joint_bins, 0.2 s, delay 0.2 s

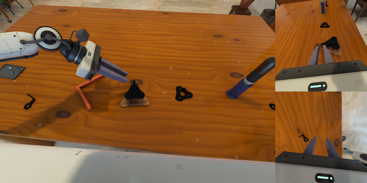R joints 114 103 -108 109 -93 97 -64, 304 -533 73, -1 0 -100, -94 34 1, 43. L joints 86 57 -101 107 -58 41 -54, 455 80 71, 8 -75 -66, -99 -11 0, 21. Torso joints 259. Base. Head 4 57. Camera 140 5 454, 54 4 -84, 6 -100 0

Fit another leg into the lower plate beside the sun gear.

128 126 131 132 125 130 127 85 128 128 128 128 128 128 128 41 128 128 128 128 128 128
